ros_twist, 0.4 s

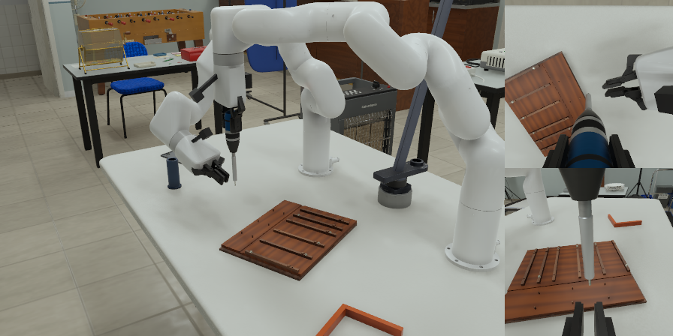R 508 -170 146, -31 87 -39, 95 32 -6, 10. L 491 -111 317, -1 -1 -100, 0 -100 1, 37. Camera 1018 978 688, -44 -81 -39, -88 48 -3

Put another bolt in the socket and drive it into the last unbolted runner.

right_twist: {linear: {x: -0.011, y: -0.129, z: 0.003}, angular: {x: -0.56, y: 0.81, z: -0.54}}
right_gripper: {position: 0.010}
left_twist: {linear: {x: -0.101, y: 0.065, z: -0.021}, angular: {x: 0.00, y: 0.00, z: 0.00}}
left_gripper: {position: 0.027}
